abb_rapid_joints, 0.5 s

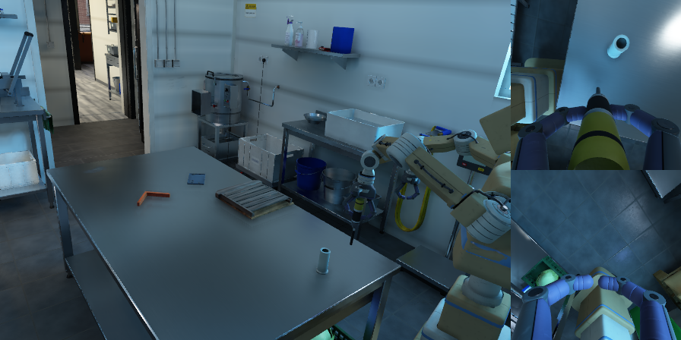R joints 101 40 -128 57 -66 23 -107, 468 -471 91, 1 -1 -100, -80 -60 0, 5, tips 0 -12 130, 0 10 130. L joints 119 -4 -125 69 -73 36 -15, 451 138 212, -2 12 -99, 99 11 -1, 23, tips 0 21 130, 0 -18 130. Torso joints 482. Base. Camera -69 1387 894, 60 -71 -37, -75 -66 7
T_ROB_R: MoveAbsJ [101.0,39.8,-128.4,57.0,-65.6,22.7,-107.1], vmax, fine, tool0;
T_ROB_R: g_MoveTo 5.5;
T_ROB_R: Set_thumb [0.0,-11.6,129.9];
T_ROB_R: Set_index [0.0,10.5,130.3];
T_ROB_L: MoveAbsJ [118.5,-3.8,-124.7,69.3,-73.1,36.5,-15.4], vmax, fine, tool0;
T_ROB_L: g_MoveTo 22.7;
T_ROB_L: Set_thumb [0.0,21.4,130.1];
T_ROB_L: Set_index [0.0,-17.9,129.6];
Set_torso [481.7];
Set_base [0.0,0.0,0.0];

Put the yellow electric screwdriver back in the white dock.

T_ROB_R: MoveAbsJ [101.0,39.8,-128.4,56.9,-65.6,22.8,-107.1], vmax, fine, tool0;
T_ROB_R: g_MoveTo 5.7;
T_ROB_R: Set_thumb [0.0,-11.5,130.0];
T_ROB_R: Set_index [0.0,10.4,130.4];
T_ROB_L: MoveAbsJ [118.7,-3.8,-124.6,69.4,-73.2,36.4,-15.3], vmax, fine, tool0;
T_ROB_L: g_MoveTo 8.3;
T_ROB_L: Set_thumb [0.0,2.4,118.0];
T_ROB_L: Set_index [0.0,9.9,109.8];
Set_base [2.5,89.1,-9.9];
